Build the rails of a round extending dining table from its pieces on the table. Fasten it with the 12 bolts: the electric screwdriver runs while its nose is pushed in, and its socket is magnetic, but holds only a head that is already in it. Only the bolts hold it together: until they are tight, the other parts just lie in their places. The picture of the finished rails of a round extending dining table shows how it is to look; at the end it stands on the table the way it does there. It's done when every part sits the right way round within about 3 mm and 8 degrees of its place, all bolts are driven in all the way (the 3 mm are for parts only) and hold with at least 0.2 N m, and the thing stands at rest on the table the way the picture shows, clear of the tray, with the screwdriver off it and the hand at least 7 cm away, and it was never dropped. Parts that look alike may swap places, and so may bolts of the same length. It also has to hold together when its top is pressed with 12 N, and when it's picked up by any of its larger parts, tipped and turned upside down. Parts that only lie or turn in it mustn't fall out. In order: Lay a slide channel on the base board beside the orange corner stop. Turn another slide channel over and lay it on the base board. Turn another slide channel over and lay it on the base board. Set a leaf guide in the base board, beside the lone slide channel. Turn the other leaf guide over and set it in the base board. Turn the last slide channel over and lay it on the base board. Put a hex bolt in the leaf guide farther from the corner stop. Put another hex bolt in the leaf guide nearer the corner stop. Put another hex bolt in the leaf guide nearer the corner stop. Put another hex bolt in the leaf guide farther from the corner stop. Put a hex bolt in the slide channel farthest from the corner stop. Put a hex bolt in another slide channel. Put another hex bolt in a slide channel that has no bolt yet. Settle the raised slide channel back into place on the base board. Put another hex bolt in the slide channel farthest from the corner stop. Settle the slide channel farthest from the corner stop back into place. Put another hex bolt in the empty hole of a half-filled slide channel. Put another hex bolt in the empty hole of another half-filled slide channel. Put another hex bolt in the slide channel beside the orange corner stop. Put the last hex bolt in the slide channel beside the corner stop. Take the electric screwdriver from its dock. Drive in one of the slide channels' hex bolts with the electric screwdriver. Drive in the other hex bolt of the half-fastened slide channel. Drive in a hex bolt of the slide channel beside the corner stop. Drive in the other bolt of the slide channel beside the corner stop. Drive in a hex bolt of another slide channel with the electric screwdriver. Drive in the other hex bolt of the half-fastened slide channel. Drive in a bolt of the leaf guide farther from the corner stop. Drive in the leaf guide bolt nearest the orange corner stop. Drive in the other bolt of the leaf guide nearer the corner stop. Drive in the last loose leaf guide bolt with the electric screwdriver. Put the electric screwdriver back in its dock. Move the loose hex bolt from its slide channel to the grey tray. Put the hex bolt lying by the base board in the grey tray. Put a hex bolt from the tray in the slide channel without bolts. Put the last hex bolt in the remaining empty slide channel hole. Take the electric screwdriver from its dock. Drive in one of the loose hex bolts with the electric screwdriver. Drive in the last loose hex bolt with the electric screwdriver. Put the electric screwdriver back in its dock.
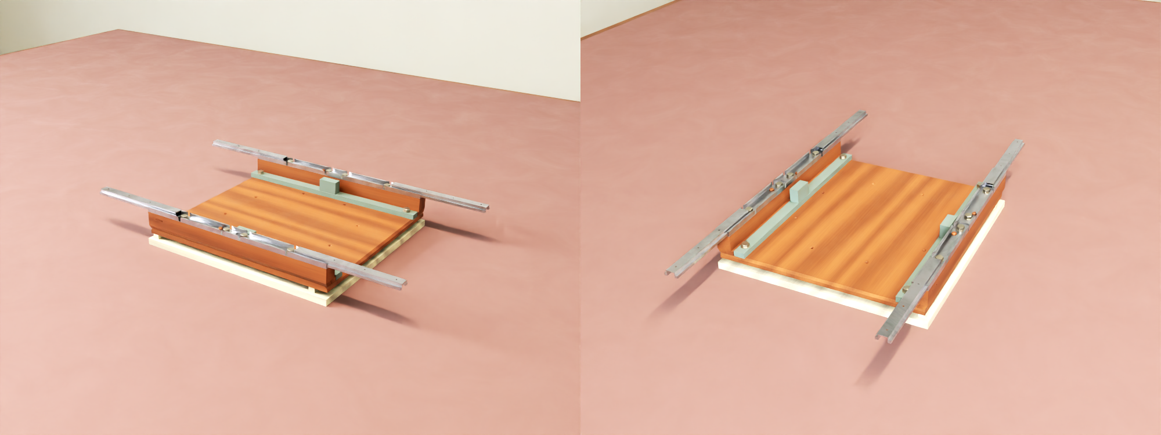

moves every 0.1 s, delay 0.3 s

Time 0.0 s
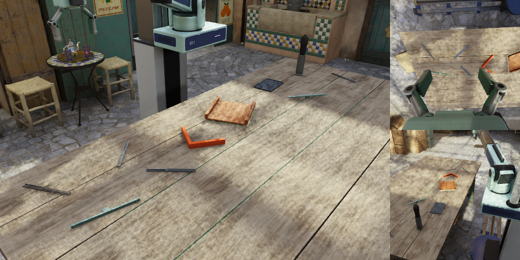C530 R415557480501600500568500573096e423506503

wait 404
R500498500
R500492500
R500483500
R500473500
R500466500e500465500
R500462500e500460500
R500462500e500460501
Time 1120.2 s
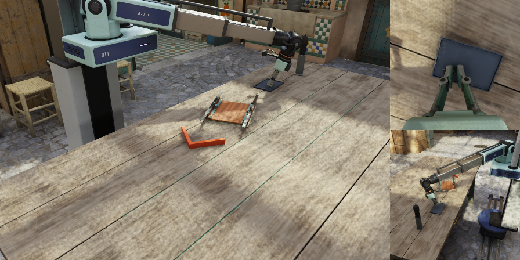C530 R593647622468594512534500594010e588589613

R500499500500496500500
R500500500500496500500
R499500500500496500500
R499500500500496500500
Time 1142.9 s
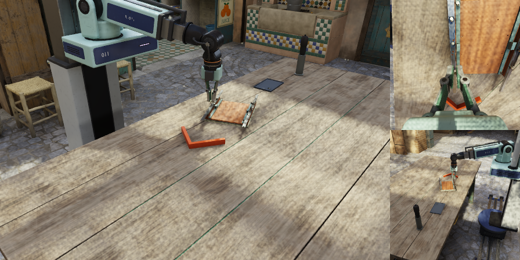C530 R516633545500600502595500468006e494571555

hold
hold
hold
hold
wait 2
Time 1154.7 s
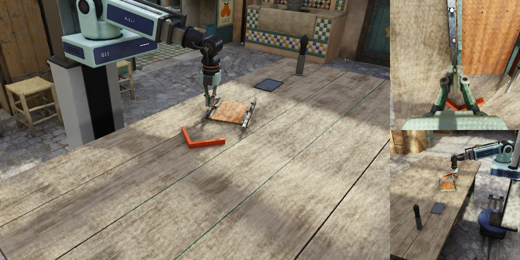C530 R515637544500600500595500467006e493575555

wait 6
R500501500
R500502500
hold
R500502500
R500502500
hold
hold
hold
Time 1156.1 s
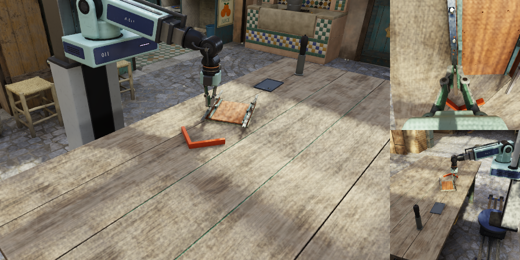C530 R515638544500600500595500467006e493575555

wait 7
R500501500
R500502500
R500504500
R500504500
R500504499
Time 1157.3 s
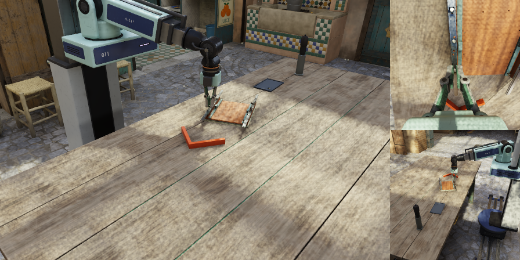C530 R515638544500600500595500467006e493576555

R500503499
hold
R500501500
hold
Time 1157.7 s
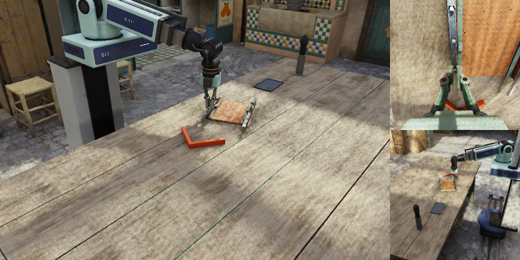C530 R515640544499600500595500467006e494577555

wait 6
R500500500500501500500
R500500500500502500500
R500501500500503500500
R500502500
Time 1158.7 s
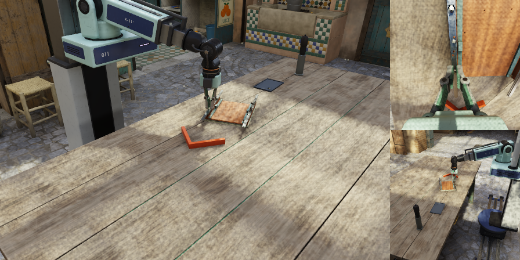C530 R515640544500600500595500467006e494577554

hold
hold
hold
hold
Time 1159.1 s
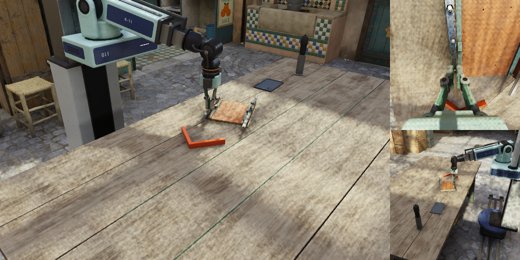C530 R515640544499600500594500465006e494577554

hold
hold
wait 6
R500501500
hold
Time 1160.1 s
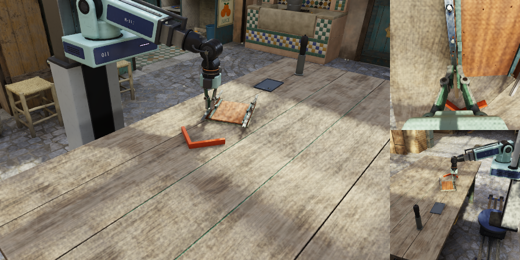C530 R515641544499600500594500465006e494577554

hold
hold
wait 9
R500500500500500500504
hold
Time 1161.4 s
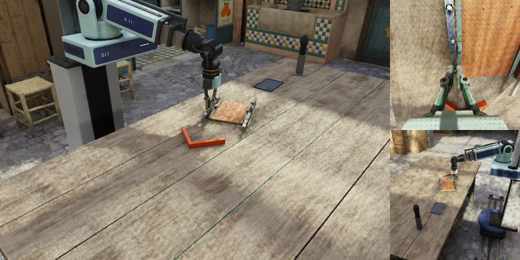C530 R515641544499600500594501465006e494578554

hold
hold
hold
hold
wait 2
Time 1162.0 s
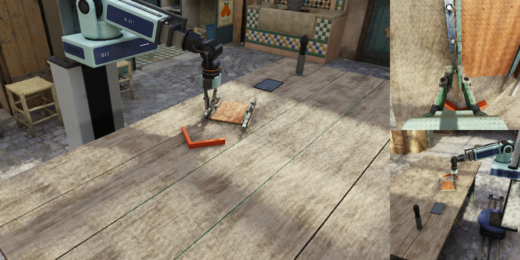C530 R515641544499600500594501465010e494578554

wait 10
R500499500
R500497500
R500495500
R500494500
R500495500500500500507
hold
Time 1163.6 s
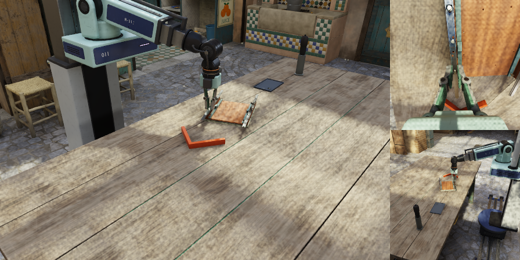C530 R515640544499600500594501465010e494577554

R500498500
hold
hold
hold
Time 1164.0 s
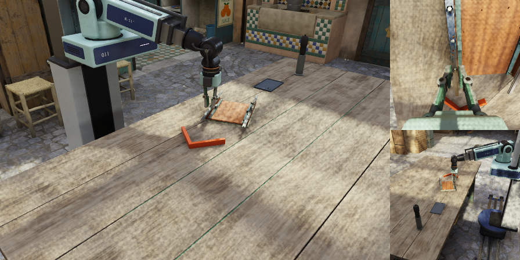C530 R515639544499600500594500465018e494576554

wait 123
R501492501500499500500
R502481501500497500493
R504479505502492499500
R507485509504486499500
R510493512506480499500
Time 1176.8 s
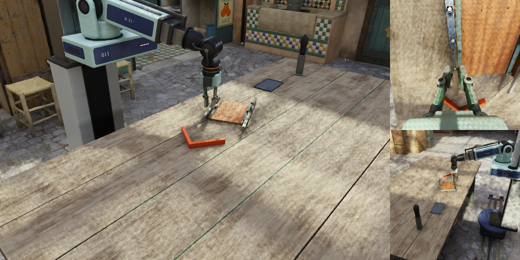C530 R515638544499600500594501465017e494576554

R512498513506477499500
R513499514506477499500
R513500514506477500500
R513500514507477500500
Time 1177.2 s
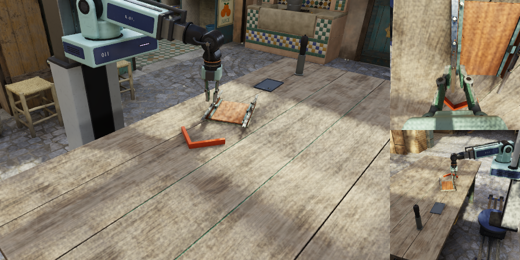C530 R517633546500600503597501478017e495571555

R513500514507476501500
R512500514507476501500
R512500514506476501500
R512501514506477502500
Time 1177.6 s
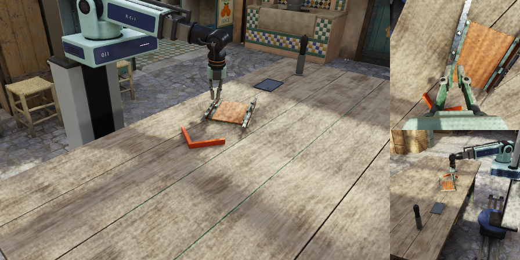C530 R521632551499599510600501504010e500571555

R512501514506477502500
R512500514506477503500
R512500513506476503500
R512499513506476504500
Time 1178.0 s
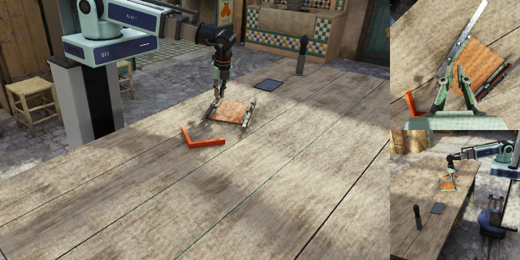C530 R525632556494599516595500531010e506572556

R512500513505476504500
R512500514505477504500
R512500513505477504500
R512499513505477505500
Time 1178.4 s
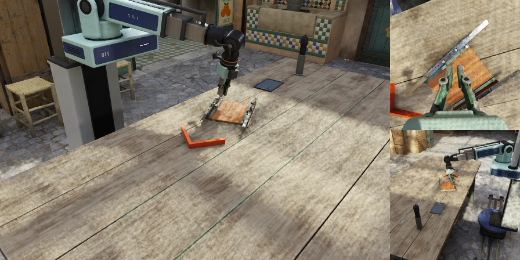C530 R529633560486597520583500555010e514573557

R512499513504476505500
R512500513503476505500
R511500513503477505500
R511500513503477506500
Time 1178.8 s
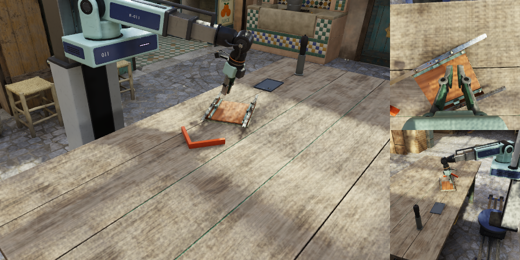C530 R533632564476595520565500576010e524574560

R511499513503477506500
R512499513502476506500
R512499513502476506500
R512500512501477507500
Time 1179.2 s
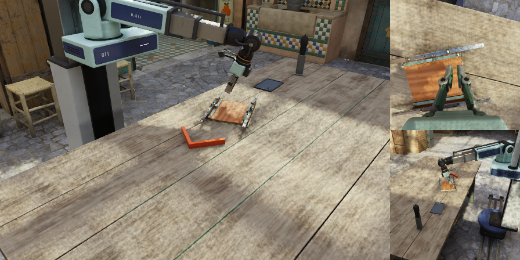C530 R536632569466593516543500590010e533575566

R512500512501477507500
R512500512500477507500
R512499512500476506500
R512500512500477506500
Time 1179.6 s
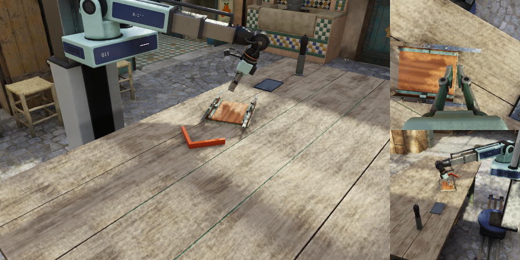C530 R540632573456590507517500599010e542577573

R512500512499477506500
R512500512499477507500
R512500512498476506500
R512499512498476506500
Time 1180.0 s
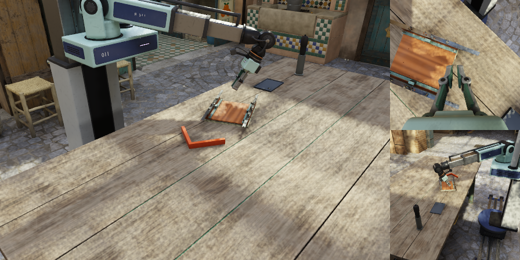C530 R544632577449586494490500599010e549579583

R512499512497476506500
R513499513497477506500
R514500513497477506500
R514500513497477505500
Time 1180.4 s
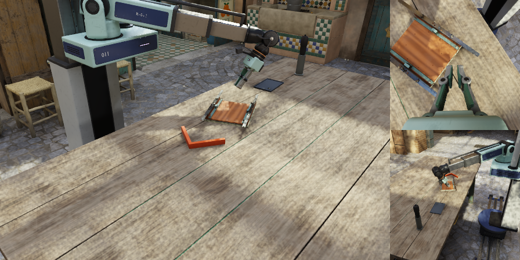C530 R548632580447582479464500593010e555581593

R514499512496476505500
R513499512495476504500
R513499512495476504500
R513500512495477504500
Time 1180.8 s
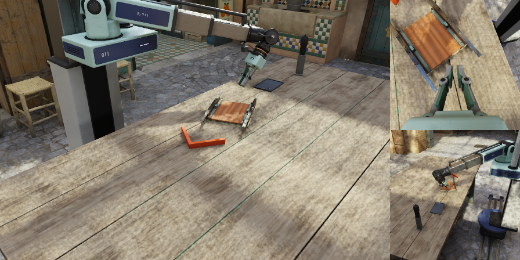C530 R553632584449578462440500580010e558583605

R513500512495477504500
R514500512495476503500
R514499512494476503500
R514499513494476502500
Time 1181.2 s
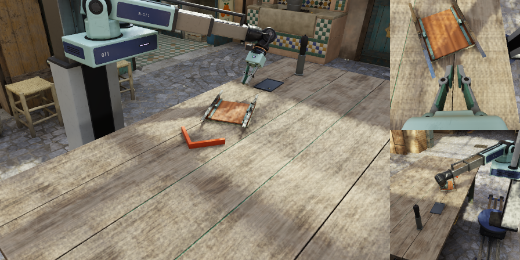C530 R557632588458573446421500561010e557585617

R514499513494477502500
R514500513494477502500
R514500512494476502500
R514500513494476501500
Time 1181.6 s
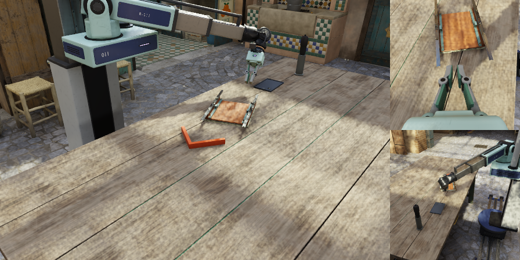C530 R562631592472568432407500538010e554587627

R514499513494476500500
R514499513494476500500
R514499513494476499500
R514499513494476499500
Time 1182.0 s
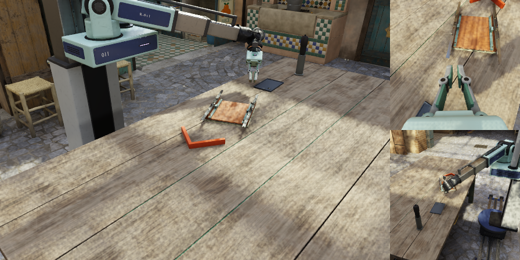C530 R566631596491562422401500512010e549590635

R514499514494476499500
R515500514494477498500
R515500514494477498500
R515500514494476497500
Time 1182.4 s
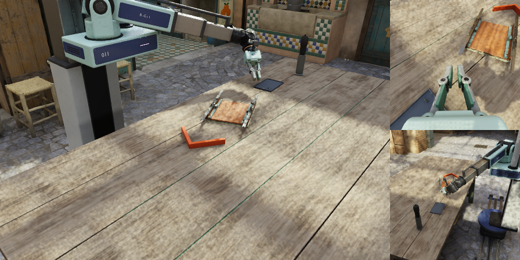C530 R572631601516556419402500481010e539593641

R514499514494476497500
R514499514494476497500
R514500514495476496500
R514500514495476496500
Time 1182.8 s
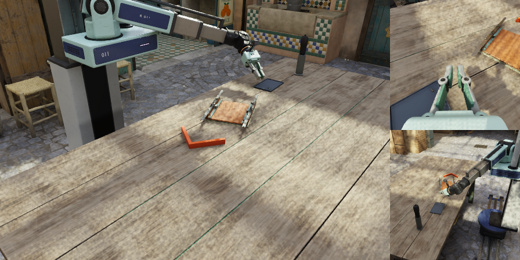C530 R576631605535551421409500459010e534595643

R514500514495476496500
R514500515496476496500
R514501515496476495500
R512509514497478495500
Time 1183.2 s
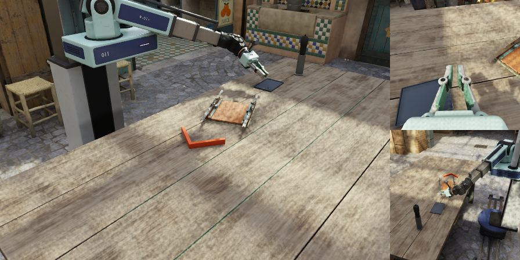C530 R581631610557544431423500436010e526598642

R511520513497480495500
R508530510498485497500
R505534506499490498500
R502531503
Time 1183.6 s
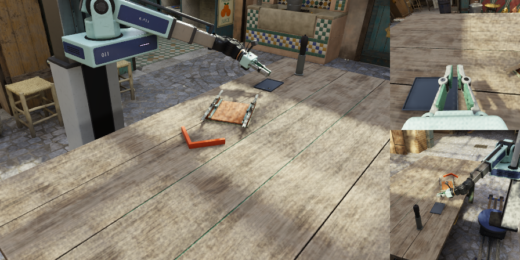C530 R585631615576538447443500418010e521601638

R501525501
R501515501
R500508500
hold
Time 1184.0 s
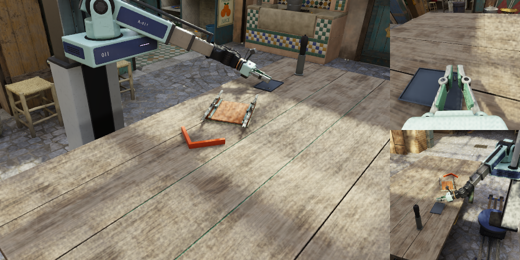C530 R587641617584534457454500411010e519611635

hold
hold
hold
hold
